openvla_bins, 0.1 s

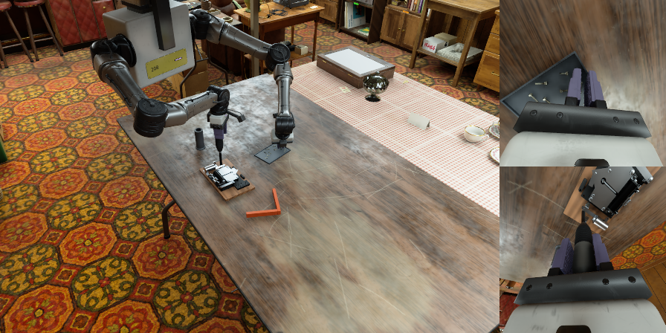R -121 -138 1639, 2 79 61, -24 60 -76, 32. L 145 -107 1851, -1 41 91, 100 -6 4, 10. Base. Camera 1083, -2 -79 -62

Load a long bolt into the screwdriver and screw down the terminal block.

128 128 128 128 128 128 0 128 128 128 128 128 128 27 128 128 128
